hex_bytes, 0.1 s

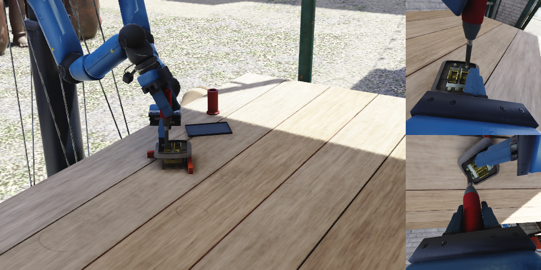R -100 554 1483, 45 88 -18, 35 1 94, 38. L -133 664 1536, -5 39 -92, -100 0 5, 0. Base. Camera 740, -1 39 92, 100 2 0

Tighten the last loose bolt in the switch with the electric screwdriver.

7D98087F3800800800B3A8238007EF800800800FFF800800800
